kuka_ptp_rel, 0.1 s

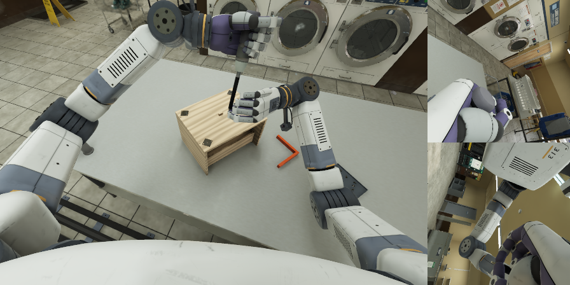R joints 35 13 -17 91 121 -95 -128, 471 0 381, 13 98 -16, -93 18 33, 0, tips 18 41 105, 19 54 108, 7 45 64, -10 42 57, -22 42 52. L joints 69 28 -52 100 115 -44 71, 491 -89 563, -56 -83 8, -79 55 28, 0, tips 35 -65 102, 20 -38 67, 6 -37 67, -9 -32 63, -22 -31 61. Torso joints 771. Base. Camera 122 6 713, 58 5 -81, 8 -100 0

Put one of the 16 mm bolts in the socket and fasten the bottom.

R: PTP_REL {A1 0.82, A2 -0.46, A3 -0.57, A4 -1.79, A5 1.38, A6 -1.71, A7 -0.91}
L: PTP_REL {A1 0.01, A2 0.07, A3 0.00, A4 0.14, A5 -0.04, A6 0.05, A7 0.09}
